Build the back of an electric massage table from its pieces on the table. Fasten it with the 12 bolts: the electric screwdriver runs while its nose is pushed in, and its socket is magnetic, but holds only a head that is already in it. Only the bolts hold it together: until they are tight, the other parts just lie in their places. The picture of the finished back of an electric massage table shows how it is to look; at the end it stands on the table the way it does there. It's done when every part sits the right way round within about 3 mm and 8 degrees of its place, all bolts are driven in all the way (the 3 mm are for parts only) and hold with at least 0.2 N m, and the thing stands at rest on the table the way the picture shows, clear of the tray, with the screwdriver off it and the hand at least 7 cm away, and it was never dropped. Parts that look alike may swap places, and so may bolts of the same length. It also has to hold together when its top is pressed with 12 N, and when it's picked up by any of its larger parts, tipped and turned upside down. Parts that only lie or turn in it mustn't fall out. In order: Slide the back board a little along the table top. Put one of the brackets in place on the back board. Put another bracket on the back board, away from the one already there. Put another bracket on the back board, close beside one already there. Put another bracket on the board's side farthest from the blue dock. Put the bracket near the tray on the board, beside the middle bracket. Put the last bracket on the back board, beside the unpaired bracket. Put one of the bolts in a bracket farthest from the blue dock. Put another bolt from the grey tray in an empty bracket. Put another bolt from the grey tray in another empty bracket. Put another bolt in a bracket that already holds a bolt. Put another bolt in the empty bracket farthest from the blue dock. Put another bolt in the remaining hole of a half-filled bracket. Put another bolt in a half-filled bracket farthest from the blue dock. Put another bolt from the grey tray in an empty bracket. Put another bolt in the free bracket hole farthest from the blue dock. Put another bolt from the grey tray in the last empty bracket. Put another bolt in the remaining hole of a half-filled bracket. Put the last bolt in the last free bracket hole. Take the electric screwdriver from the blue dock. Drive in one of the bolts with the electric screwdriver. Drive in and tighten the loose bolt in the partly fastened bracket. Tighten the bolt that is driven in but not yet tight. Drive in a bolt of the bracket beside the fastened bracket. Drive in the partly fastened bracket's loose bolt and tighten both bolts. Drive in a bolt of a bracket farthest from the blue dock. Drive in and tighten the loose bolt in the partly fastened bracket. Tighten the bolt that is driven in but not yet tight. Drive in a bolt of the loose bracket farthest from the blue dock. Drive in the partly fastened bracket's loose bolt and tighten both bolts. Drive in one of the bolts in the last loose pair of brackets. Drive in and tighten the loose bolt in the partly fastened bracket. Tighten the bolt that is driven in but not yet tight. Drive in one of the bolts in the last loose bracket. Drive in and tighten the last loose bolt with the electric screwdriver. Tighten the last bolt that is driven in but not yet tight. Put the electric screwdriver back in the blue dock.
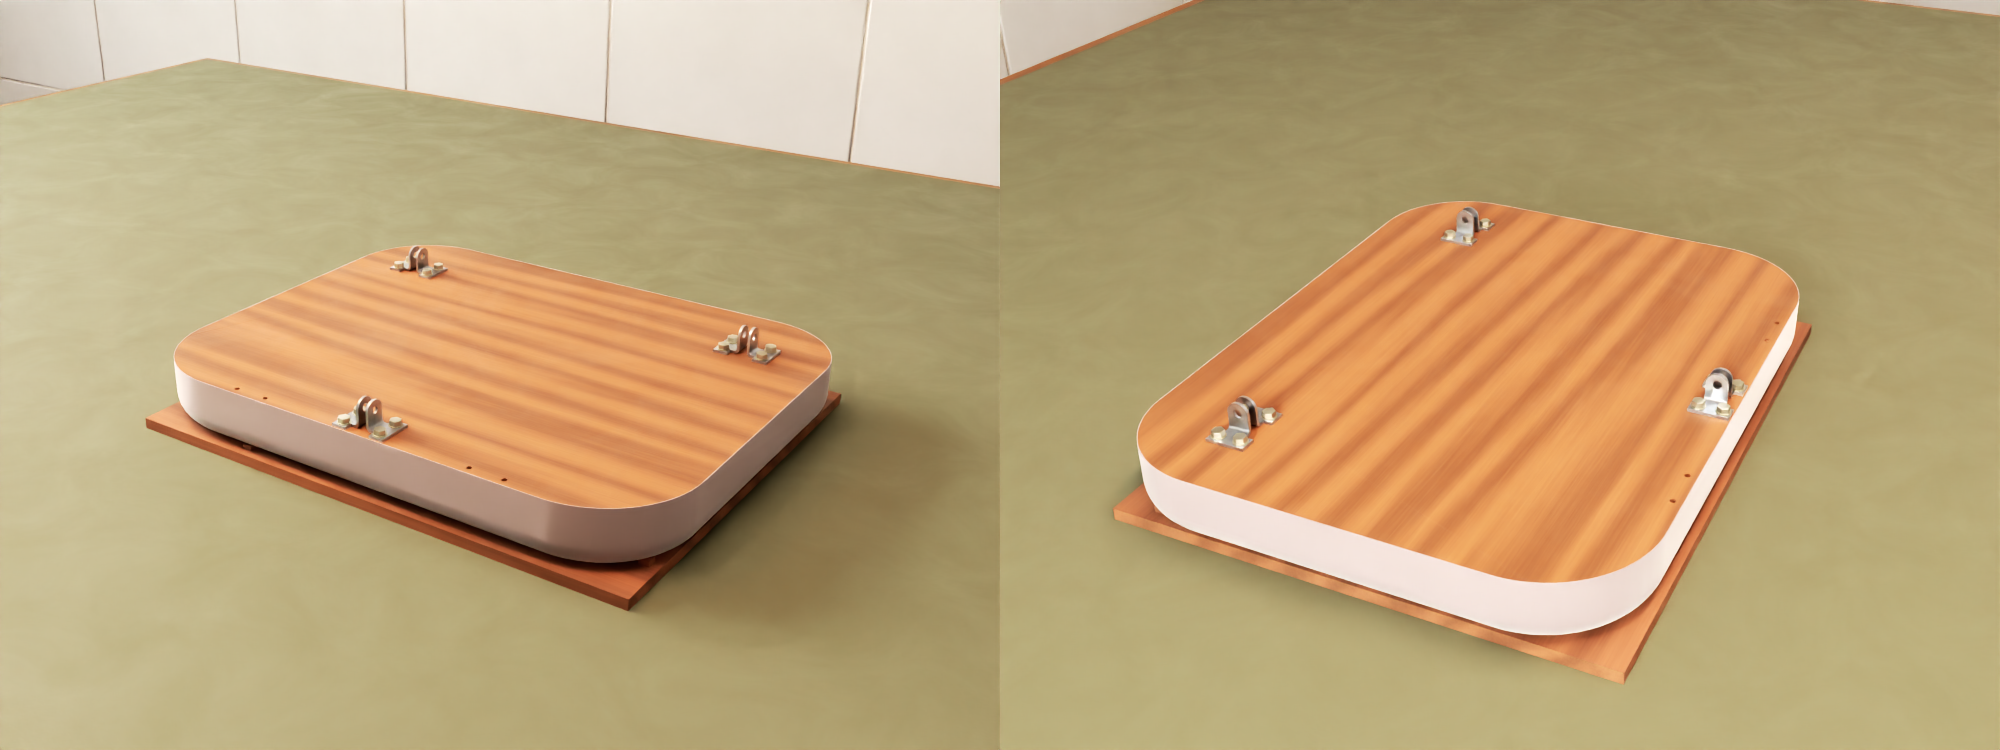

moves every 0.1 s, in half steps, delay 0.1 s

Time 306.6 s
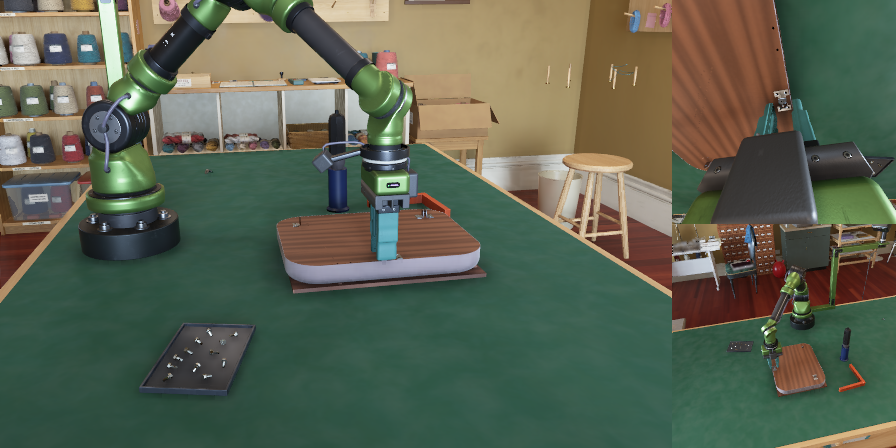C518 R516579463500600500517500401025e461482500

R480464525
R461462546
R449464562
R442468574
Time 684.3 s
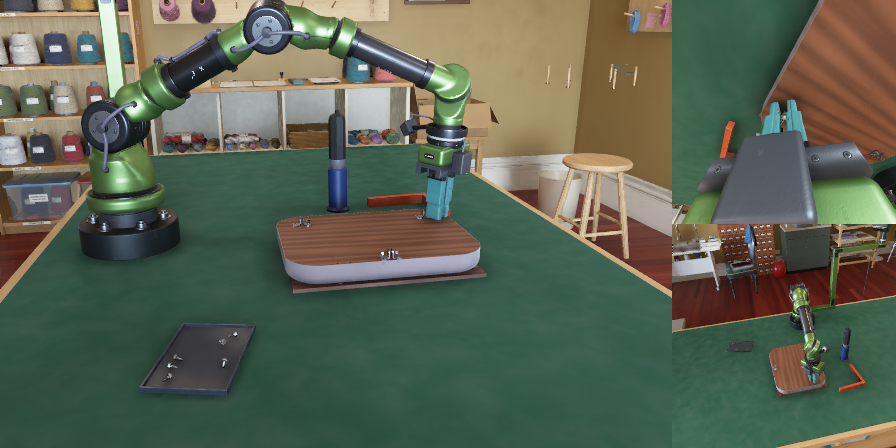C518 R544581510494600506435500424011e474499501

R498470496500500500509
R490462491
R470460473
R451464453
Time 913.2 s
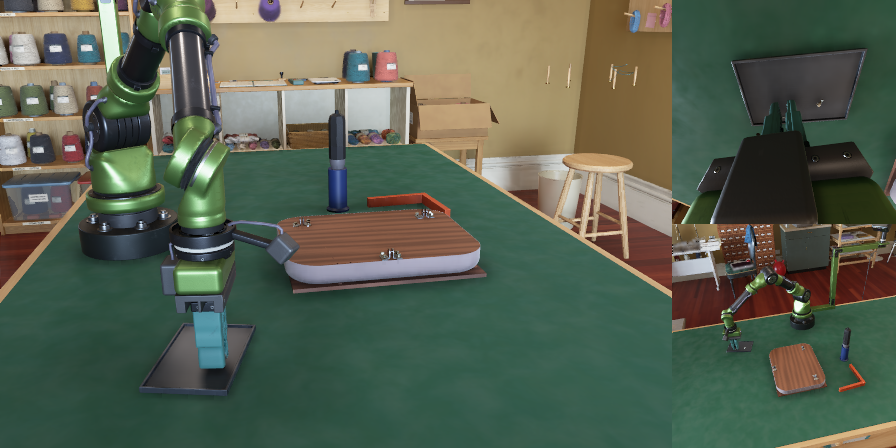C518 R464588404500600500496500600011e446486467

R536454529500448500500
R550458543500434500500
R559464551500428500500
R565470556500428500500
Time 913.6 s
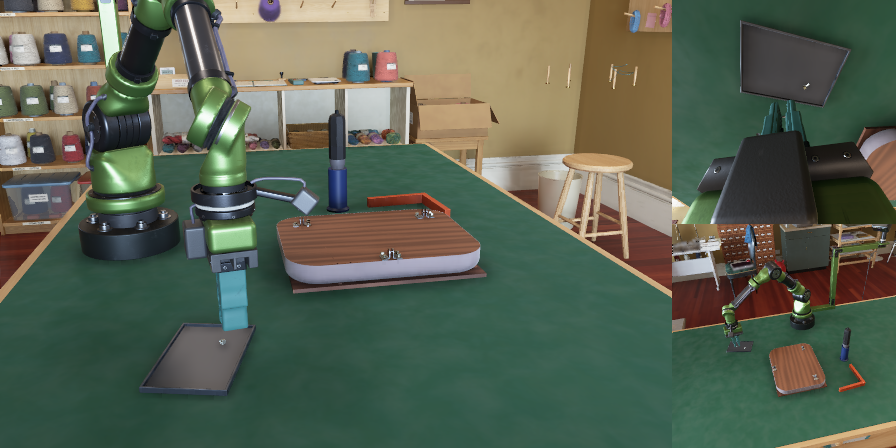C518 R473578411500600500457500590011e444480473

R570472557500428500500
R571476559501430501500
R568480562501432501500
R568486564500432500500
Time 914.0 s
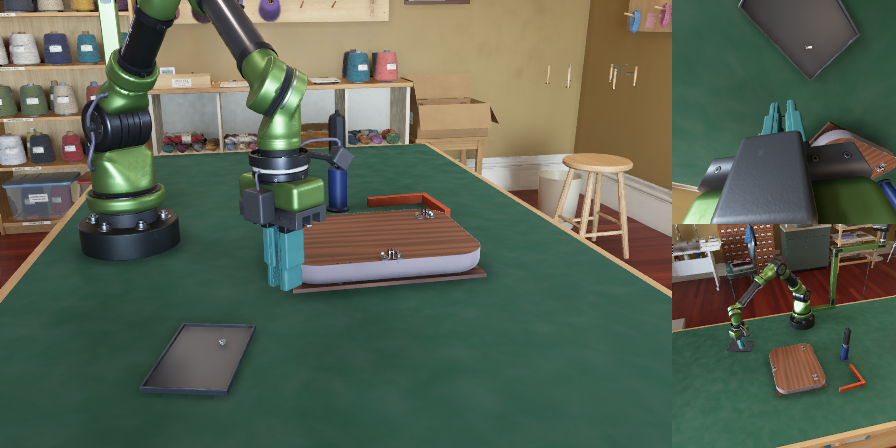C518 R487572424500600500417500556011e446478478

R573490563500434500500
R573494560500434500500
R570496560501436499500
R568496564501436499500
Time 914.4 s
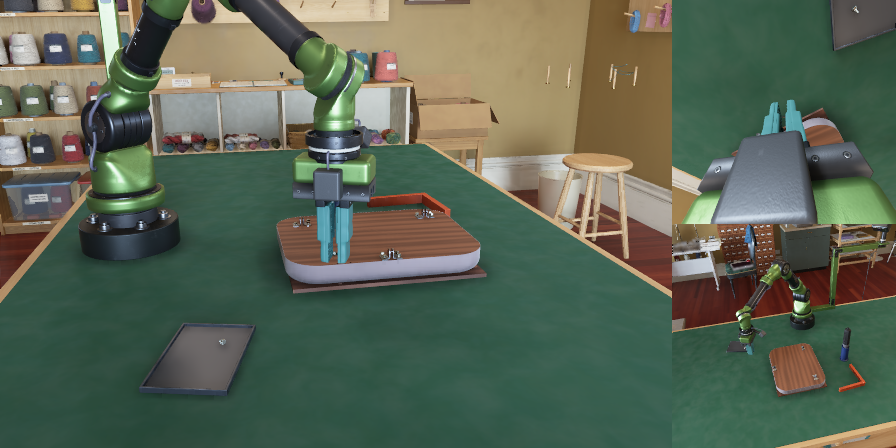C518 R503570437500600500400500510011e449479482

R570500566500436500500
R570502569500434500500
R569502570500434500500
R564502569500434500500
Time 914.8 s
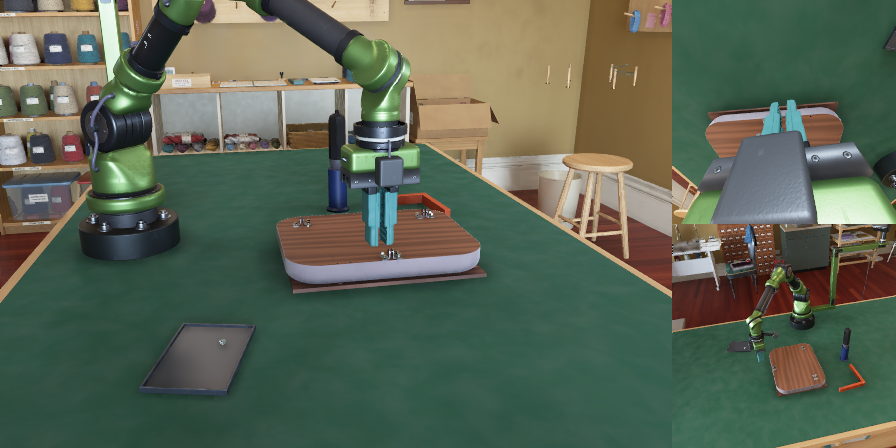C518 R517570451500600500408500462011e455482485

R564508566500432500500
R561514561500432500500
R557518557501436499500
R549520550501442499500
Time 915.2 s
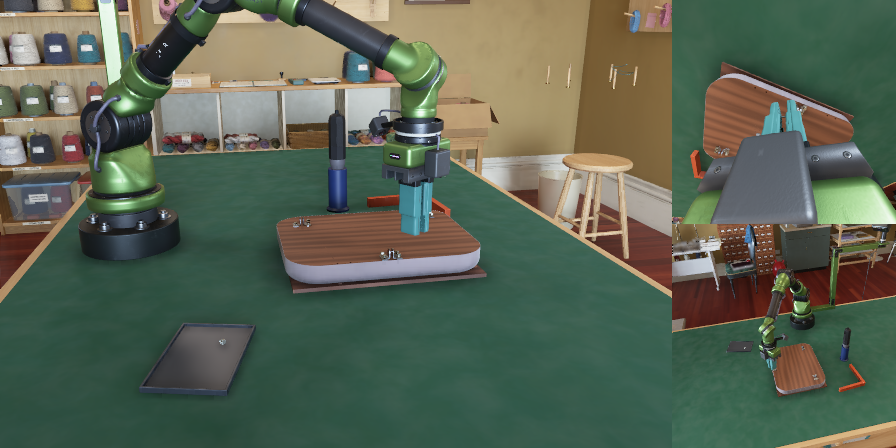C518 R531572465500600500437500422011e462488487

R537524539500448500500
R526524528500458500500
R517524520500472500500
R511522512499482499500e508514494
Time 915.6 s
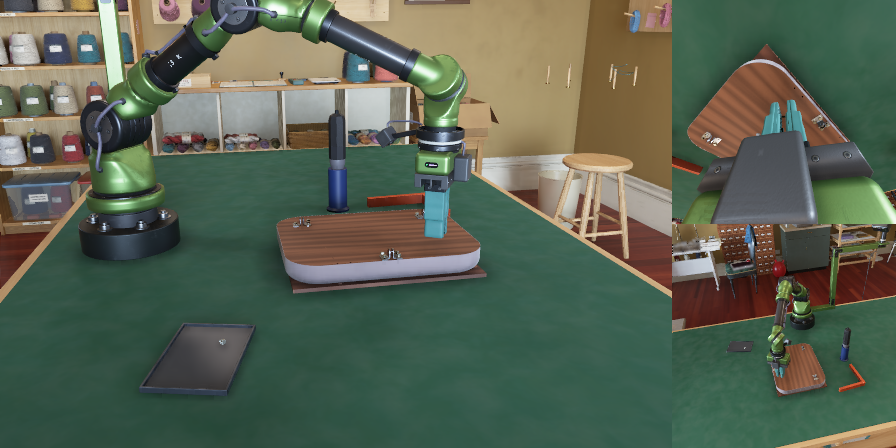C518 R538577473500600500468500405011e467494488

R504518504
R501514499
R501512501
R500508503
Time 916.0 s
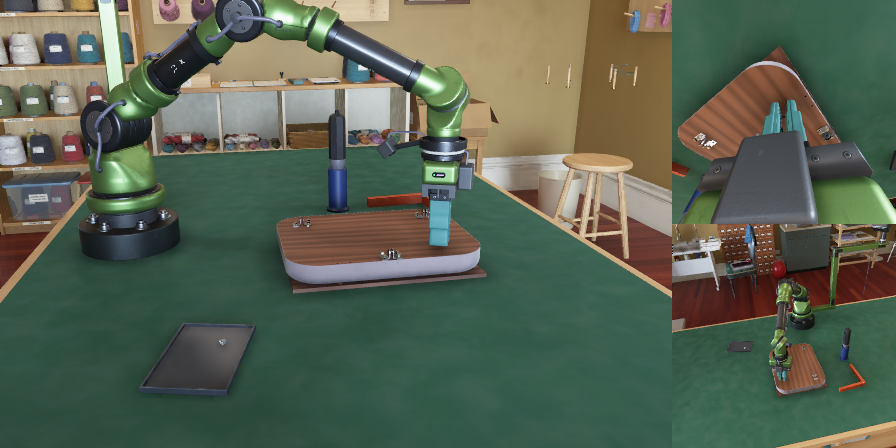C518 R539581474500600500473500404011e468495487

hold
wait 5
R500500500500500500503
hold
hold
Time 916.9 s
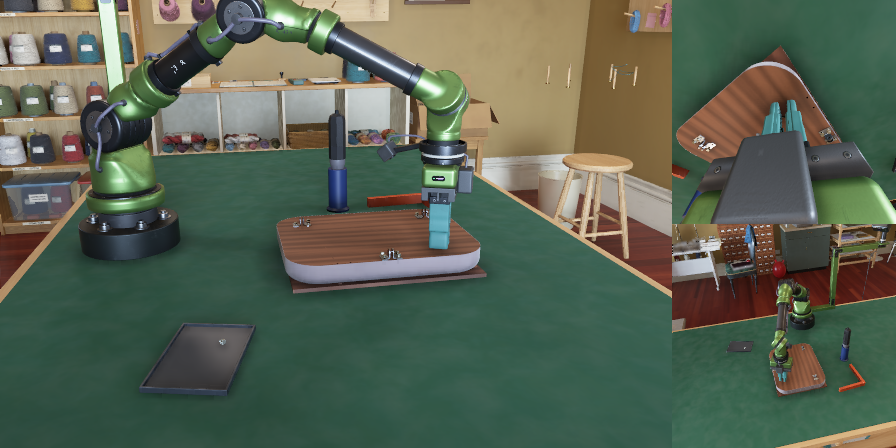C518 R539582474500600500473500404011e468495487

hold
hold
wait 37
R499492499
R499482499500498500496
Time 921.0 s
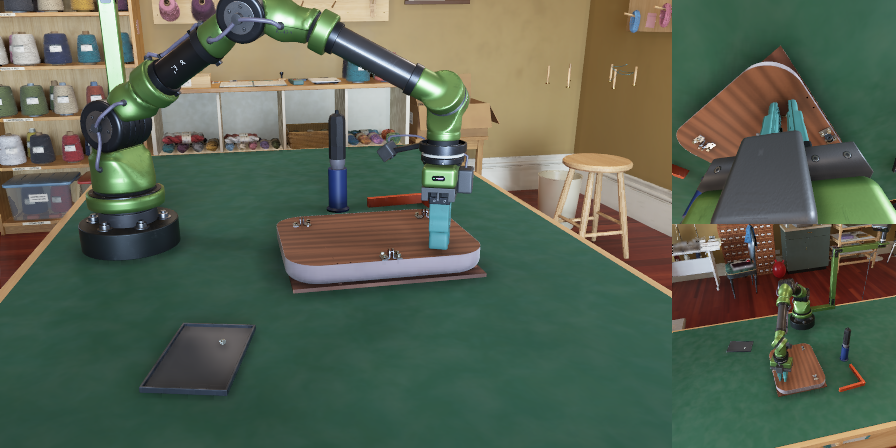C518 R539582474500600500473500404014e468495487

R500468500500490500500
R501456501500478500500
R503446503500460500506
R503442506500442500500
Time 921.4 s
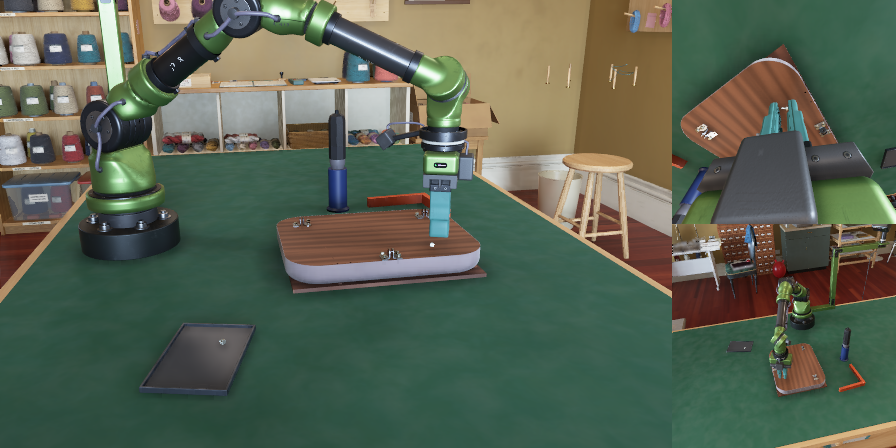C518 R539574474500600500485500401010e466492487

R503450508501430501500
R502462510500426500500
R499480510499426501500
R498492509499426501500
